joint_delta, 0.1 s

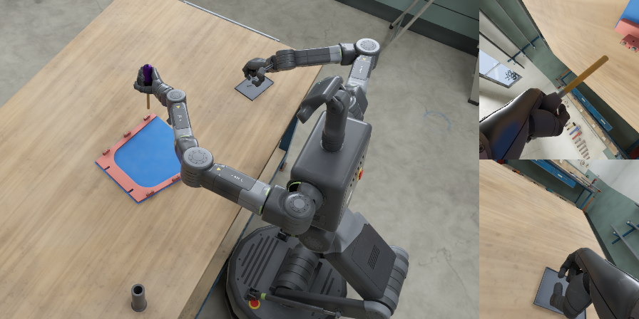R joints 61 88 -59 124 51 -61 69, 459 -395 75, 8 9 -99, 94 -35 5, 3, tips 17 32 105, 19 56 105, 6 43 71, -10 40 63, -21 39 57. L joints 97 3 -98 55 8 -31 -4, 793 -57 195, 96 27 -9, -25 96 15, 0, tips 36 -63 103, 20 -35 71, 6 -34 70, -9 -30 67, -21 -29 65. Torso joints 189. Base. Camera 1 1078 1631, 17 -57 -80, -89 -43 12

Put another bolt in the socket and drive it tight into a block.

R472494487492421459683497t501503500i499502501m500500499r500500499l500500500 L502500499500507501498500t499498499i501492485m500490488r499489486l500490481 B500500500
